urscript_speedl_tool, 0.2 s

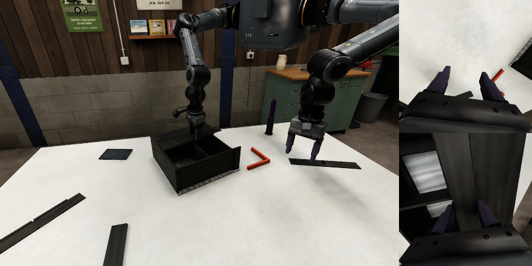R -30 436 816, -4 99 14, -50 -14 85, 53. L 337 374 554, -1 100 0, -73 0 69, 68. Base. Camera 581, -1 46 89, 100 2 0

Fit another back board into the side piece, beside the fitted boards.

speedl(in_tool([0.006, -0.002, 0.008, 0.00, 0.01, 0.02]), a=5) # right
rq_move(140) # right
speedl(in_tool([0.000, 0.000, 0.000, 0.00, 0.00, 0.00]), a=5) # left
rq_move(70) # left
set_base([0.000, 0.000, 0.00])
